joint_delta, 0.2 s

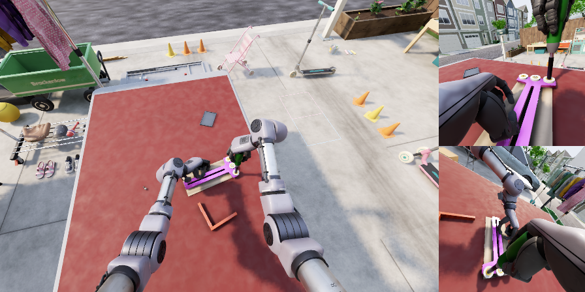R joints 41 -9 61 30 -95 -70, 598 -82 926, -4 2 -100, 14 99 1, 23, tips 15 26 124, 22 64 125, 5 64 125, -12 43 56, -28 40 51. L joints 32 -4 44 49 -51 -38, 602 66 781, -10 -50 -86, -90 41 -13, 5, tips 16 -32 108, 22 -61 110, 5 -44 74, -11 -40 66, -27 -38 60. Torso joints 528. Base. Head 0 58. Camera 229 0 1627, 53 0 -85, 0 -100 0

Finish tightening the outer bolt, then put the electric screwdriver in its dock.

R500499499498500499486t501512497i500494498m500494498r500500500l500500500 L500500500500500500501t500500500i500500500m500500500r500500500l500500500 E501500
